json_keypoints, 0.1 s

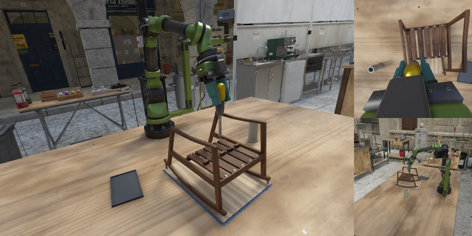R 431 65 257, 36 7 -93, 19 -98 0, 39. Camera 871 -317 416, -84 41 -35, 47 88 -9
{"arm": {"points": [387.9, 56.1, 368.2, 425.9, 93.7, 256.9, 436.9, 36.1, 256.6]}}

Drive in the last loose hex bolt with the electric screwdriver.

{"arm": {"points": [388.0, 56.4, 363.7, 426.9, 89.0, 252.3, 436.1, 41.1, 252.1]}}
